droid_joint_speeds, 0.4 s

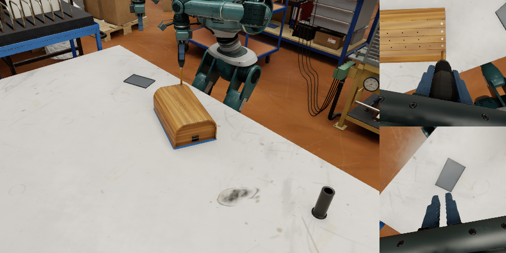R joints 85 58 -64 121 -81 110 -85, 369 -238 1047, 0 0 -100, 51 86 0, 12. L joints 109 34 -99 113 -75 86 41, 391 97 1020, 0 0 -100, -60 -80 0, 31. Torso joints 386. Base. Camera 1225 1058 1586, -54 -59 -60, -74 67 1

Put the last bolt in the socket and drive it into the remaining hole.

[0.00, 0.00, 0.00, 0.00, 0.00, 0.00, 0.00, 0.89, 0.01, 0.00, 0.01, 0.00, 0.01, 0.01, 0.00, 1.00, 0.000, 0.000, 0.000, 0.000]
